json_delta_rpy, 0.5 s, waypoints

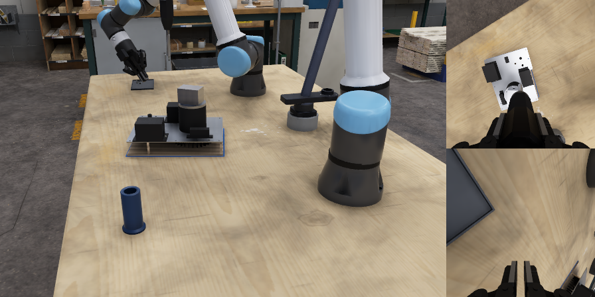R 483 -503 76, -43 49 -76, -64 43 64, 8. L 424 -13 431, 1 -2 -100, -50 -86 1, 34. Camera 562 1199 510, -22 -88 -41, -97 24 0

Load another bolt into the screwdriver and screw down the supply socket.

{"right": {"position": {"x": 3.0, "y": -114.0, "z": 0.0}, "rotation": {"roll": -30.6, "pitch": -3.7, "yaw": -30.8}, "grip": 0.11}, "left": {"position": {"x": -18.6, "y": 71.4, "z": -50.0}, "rotation": {"roll": 0.2, "pitch": -0.1, "yaw": 0.0}, "grip": 0.28}}
